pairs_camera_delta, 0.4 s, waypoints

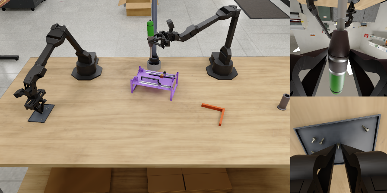R -592 84 1403, 1 77 63, -19 63 -76, 11. L 26 -333 1451, -97 11 -20, 23 58 -78, 36. Camera 956, -1 -78 -63

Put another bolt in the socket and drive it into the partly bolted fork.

R: position x=+0 y=+1 z=-1 rotation rx=-0.4 ry=-0.1 rz=+0.1 grip=-6 | L: rotation rx=+0.0 ry=+0.0 rz=-0.1 grip=-10
